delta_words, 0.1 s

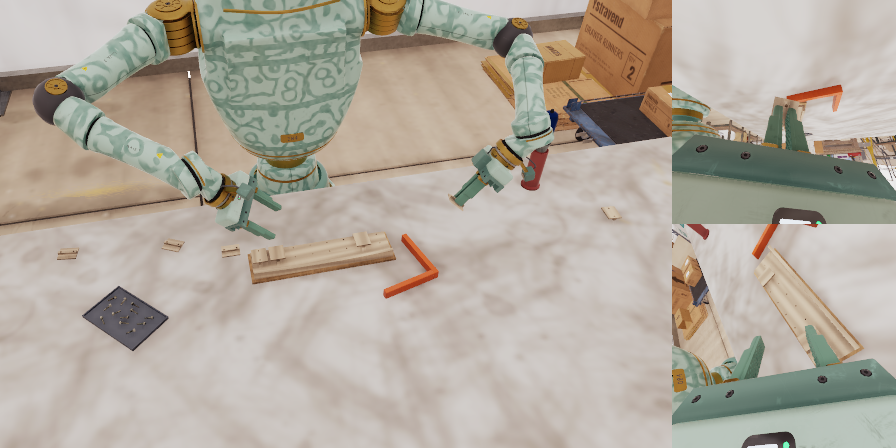R -135 844 901, 68 72 16, -15 35 -92, 58. L 282 851 983, -63 77 -15, -2 -20 -98, 6. Base. Camera 1711, 0 69 73, 100 0 0

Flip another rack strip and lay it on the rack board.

R right 6 up 12 away 4 tipaway 7 cw 4 tipright 8 L left 54 up 11 near 8 tipnear 4 cw 2 tipleft 8 close 6
